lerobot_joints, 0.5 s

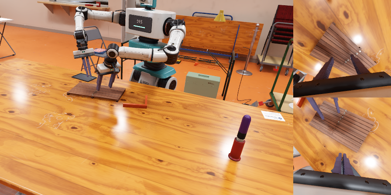R joints 97 46 -115 102 -77 54 -3, 462 -147 57, 2 32 -95, 79 -58 -18, 6. L joints 68 28 -73 81 -93 79 129, 506 60 51, -6 -37 -93, 99 -17 0, 71. Torso joints 319. Base. Camera 1262 975 570, -71 -55 -44, -64 77 7
{"right_j1.pos": 97.1, "right_j2.pos": 45.9, "right_j3.pos": -114.5, "right_j4.pos": 102.3, "right_j5.pos": -77.5, "right_j6.pos": 54.1, "right_j7.pos": -2.5, "right_grip.pos": 5, "left_j1.pos": 68.1, "left_j2.pos": 28.5, "left_j3.pos": -73.3, "left_j4.pos": 81.5, "left_j5.pos": -92.9, "left_j6.pos": 78.7, "left_j7.pos": 128.6, "left_grip.pos": 55, "t1.pos": 319.2, "forward.pos": 0.0, "left.pos": 0.0, "turn_left.pos": 0.0}

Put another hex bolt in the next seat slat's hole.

{"right_j1.pos": 86.0, "right_j2.pos": 51.2, "right_j3.pos": -106.2, "right_j4.pos": 101.8, "right_j5.pos": -69.3, "right_j6.pos": 41.3, "right_j7.pos": -25.3, "right_grip.pos": 0, "left_j1.pos": 68.1, "left_j2.pos": 28.5, "left_j3.pos": -73.3, "left_j4.pos": 81.5, "left_j5.pos": -92.9, "left_j6.pos": 78.7, "left_j7.pos": 128.6, "left_grip.pos": 55, "t1.pos": 319.2, "forward.pos": 0.0, "left.pos": 0.0, "turn_left.pos": 0.0}
